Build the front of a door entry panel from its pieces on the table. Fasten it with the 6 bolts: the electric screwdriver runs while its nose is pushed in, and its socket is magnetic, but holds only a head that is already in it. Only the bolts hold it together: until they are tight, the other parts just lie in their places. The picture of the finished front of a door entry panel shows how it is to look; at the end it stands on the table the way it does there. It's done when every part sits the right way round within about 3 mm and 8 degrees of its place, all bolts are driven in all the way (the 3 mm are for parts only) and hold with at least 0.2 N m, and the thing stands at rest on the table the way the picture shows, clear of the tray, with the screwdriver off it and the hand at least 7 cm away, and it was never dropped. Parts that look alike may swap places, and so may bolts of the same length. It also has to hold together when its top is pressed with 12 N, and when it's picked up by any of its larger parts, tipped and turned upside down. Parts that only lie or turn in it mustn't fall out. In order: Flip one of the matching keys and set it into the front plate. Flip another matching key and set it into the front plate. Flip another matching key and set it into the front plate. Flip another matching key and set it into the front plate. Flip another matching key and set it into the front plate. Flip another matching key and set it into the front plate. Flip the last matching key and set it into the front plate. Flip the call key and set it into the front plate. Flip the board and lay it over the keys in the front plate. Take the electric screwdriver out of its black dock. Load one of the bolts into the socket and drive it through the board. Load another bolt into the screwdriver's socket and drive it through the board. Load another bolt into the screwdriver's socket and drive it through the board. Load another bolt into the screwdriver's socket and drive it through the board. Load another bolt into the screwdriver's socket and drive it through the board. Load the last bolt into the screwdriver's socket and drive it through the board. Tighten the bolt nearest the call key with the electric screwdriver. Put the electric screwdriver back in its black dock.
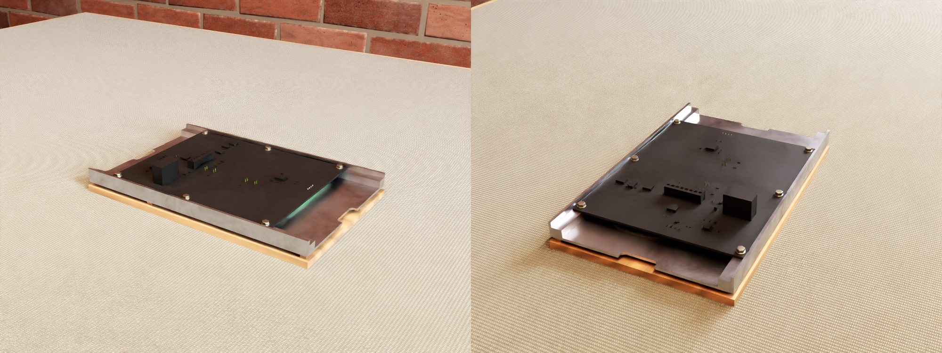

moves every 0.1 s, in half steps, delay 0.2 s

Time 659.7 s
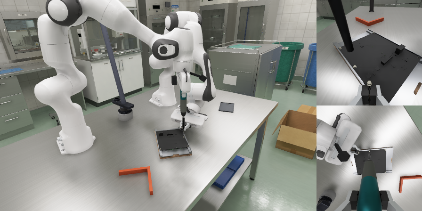C524 R526580460500600501503501400031e415484456 L527637474450542424417500555002e537501540

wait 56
R500486500 L503496505
R502464500500494500500 L511478515
R506438501500488500500 L525456514498500501500
R515418499500484500500 L544444496493500504500
R531414499500482500500 L560444475490500506500
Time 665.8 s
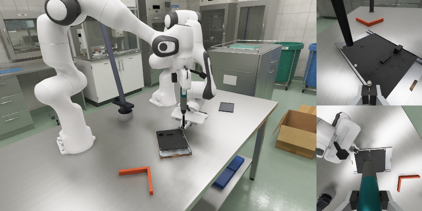C524 R526575460500600501506501400031e414484457 L529633476450542424417500555002e536500542

R556420499498480500500 L568448459488500507500
R574442500498480501500 L569454453488500507500
R587466497500482502500 L570458451488500507500
R588486495500484500500 L565464454488500507500
